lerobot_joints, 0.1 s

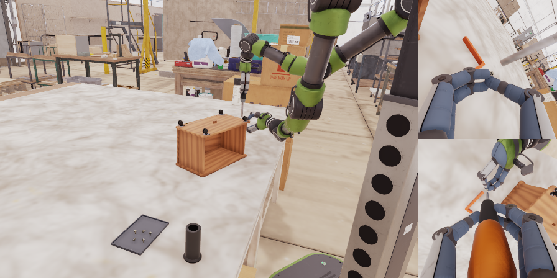R joints -26 42 69 -25 -91 -127, 669 31 266, -12 11 -99, -84 52 15, 18, tips 0 -18 144, 12 19 146, -12 16 146. L joints -35 14 48 -139 -51 -80, 644 32 101, 87 39 -29, 47 -57 67, 0, tips 0 4 129, 12 -4 131, -12 -5 131. Torso joints 689. Base. Camera -490 1005 565, 78 -52 -35, -54 -84 4
{"right_j1.pos": -25.6, "right_j2.pos": 41.7, "right_j3.pos": 68.7, "right_j4.pos": -25.0, "right_j5.pos": -91.0, "right_j6.pos": -126.8, "right_grip.pos": 15, "right_thumb_x.pos": 0.0, "right_thumb_y.pos": -17.9, "right_thumb_z.pos": 144.4, "right_index_x.pos": 11.5, "right_index_y.pos": 18.9, "right_index_z.pos": 146.1, "right_middle_x.pos": -11.5, "right_middle_y.pos": 16.3, "right_middle_z.pos": 146.3, "left_j1.pos": -35.3, "left_j2.pos": 13.6, "left_j3.pos": 47.8, "left_j4.pos": -139.2, "left_j5.pos": -50.9, "left_j6.pos": -80.3, "left_grip.pos": 0, "left_thumb_x.pos": 0.0, "left_thumb_y.pos": 4.4, "left_thumb_z.pos": 129.5, "left_index_x.pos": 11.5, "left_index_y.pos": -4.4, "left_index_z.pos": 131.3, "left_middle_x.pos": -11.5, "left_middle_y.pos": -4.6, "left_middle_z.pos": 131.3, "t1.pos": 689.0, "forward.pos": 0.0, "left.pos": 0.0, "turn_left.pos": 0.0}

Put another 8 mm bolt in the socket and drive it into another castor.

{"right_j1.pos": -25.6, "right_j2.pos": 41.7, "right_j3.pos": 68.8, "right_j4.pos": -25.0, "right_j5.pos": -91.1, "right_j6.pos": -126.8, "right_grip.pos": 3, "right_thumb_x.pos": 0.0, "right_thumb_y.pos": 3.0, "right_thumb_z.pos": 134.6, "right_index_x.pos": 11.5, "right_index_y.pos": 1.0, "right_index_z.pos": 139.1, "right_middle_x.pos": -11.5, "right_middle_y.pos": 0.5, "right_middle_z.pos": 139.6, "left_j1.pos": -35.4, "left_j2.pos": 13.6, "left_j3.pos": 47.9, "left_j4.pos": -139.2, "left_j5.pos": -50.9, "left_j6.pos": -80.3, "left_grip.pos": 0, "left_thumb_x.pos": 0.0, "left_thumb_y.pos": 4.4, "left_thumb_z.pos": 128.5, "left_index_x.pos": 11.5, "left_index_y.pos": -4.3, "left_index_z.pos": 130.9, "left_middle_x.pos": -11.5, "left_middle_y.pos": -3.5, "left_middle_z.pos": 130.3, "t1.pos": 689.1, "forward.pos": 0.0, "left.pos": -0.1, "turn_left.pos": 0.0}
